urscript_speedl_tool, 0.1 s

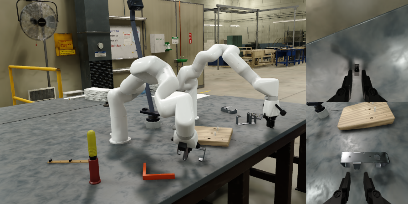R 131 451 1222, 8 69 72, 93 20 -30, 30. L 733 506 1751, 0 100 -1, -91 -1 -41, 21. Camera 538, -1 19 98, 100 4 0

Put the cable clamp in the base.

speedl(in_tool([0.000, 0.000, 0.000, 0.00, 0.00, 0.00]), a=5) # right
rq_move(170) # right
speedl(in_tool([0.002, 0.001, 0.021, 0.00, 0.00, 0.00]), a=5) # left
rq_move(196) # left
